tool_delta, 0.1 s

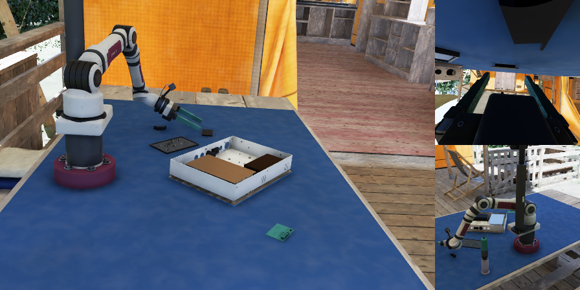R -36 522 1601, 91 41 -2, 3 -1 100, 80. Camera 557, 3 35 94, 100 -8 0

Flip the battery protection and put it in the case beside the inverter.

R503501505499500499501
